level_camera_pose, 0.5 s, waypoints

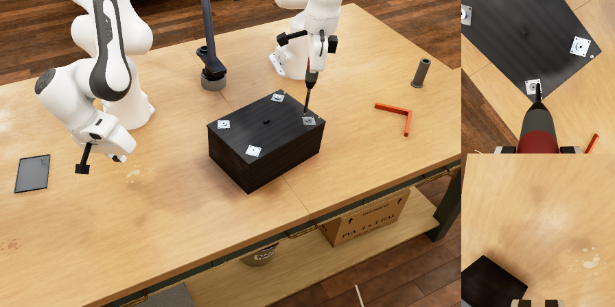R -304 818 794, 43 90 -1, -80 39 45, 11. L 232 656 1009, -3 100 0, 9 0 100, 36. Camera 998, 0 71 70, 100 0 0
R424704449543590499420539545011 L558664502497600500509500600036

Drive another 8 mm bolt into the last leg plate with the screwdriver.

R410708447537593495440528575011 L558664502497600500509500600000
